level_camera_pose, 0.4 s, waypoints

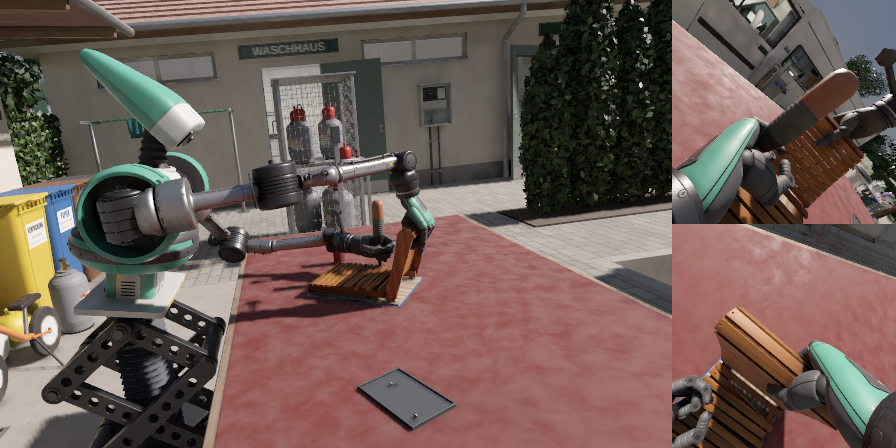R 159 337 1161, -41 88 25, 84 47 -27, 0, tips 28 36 124, 20 48 123, 5 46 125, -12 44 120, -28 84 110. L 103 377 1252, 26 8 -96, -97 0 -26, 1, tips 18 -35 106, 19 -59 108, 7 -44 74, -10 -40 66, -22 -38 60. Base. Camera 481, -2 22 97, 100 9 0
R540584540459588525584547473000t500500500i500500500m500500500r500500500l500500500 L526594563526508404403500474001t500500500i500500500m500500500r500500500l500500500 B500500500

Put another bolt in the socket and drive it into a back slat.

R540585540458587526583549473000t495545474i499482490m500489493r501498499 L526594563526508404403499474001m499500500r500500499l501500499
